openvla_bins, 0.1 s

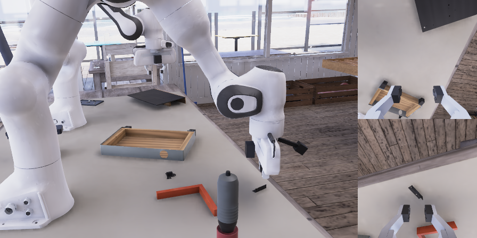R 235 142 908, 3 95 31, -6 31 -95, 24. L -110 -227 1569, 2 95 33, 93 -14 33, 51. Camera 486, -4 -95 -31

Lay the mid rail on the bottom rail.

128 128 128 128 128 128 75 130 131 136 139 138 137 168
